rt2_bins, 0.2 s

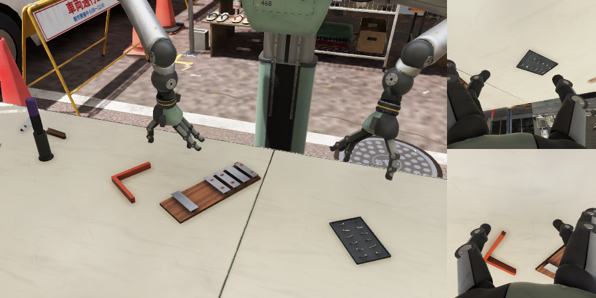R 485 -274 77, -11 -4 -99, -9 100 -3, 111, tips 0 -65 145, 23 100 132, 0 63 146, -23 100 131. L 524 329 141, 40 -15 -91, 52 85 9, 111, tips 0 66 145, 23 -103 129, 0 -63 147, -23 -102 129. Base. Camera 1524 217 808, -80 -24 -56, -29 96 1

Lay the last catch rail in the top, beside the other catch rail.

0 121 93 129 122 127 156 30 128 128 128 128 128 128 128 128 128 128 128 128 128 128 128 128 128 128 30 128 128 128 128 128 128 128 128 128 128 128 128 128 128 128
